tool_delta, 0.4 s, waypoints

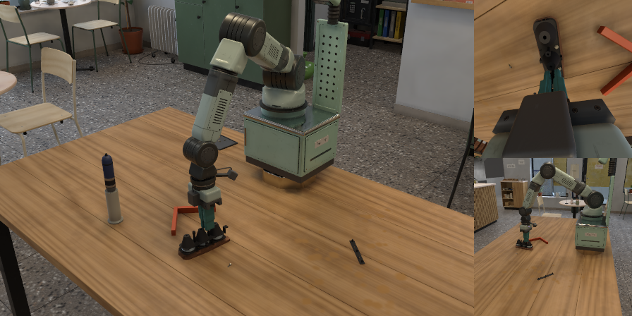R -95 814 1216, 5 100 -4, -60 6 80, 8. Camera 883, -1 45 89, 100 1 0

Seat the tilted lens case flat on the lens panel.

R500500502497500500492
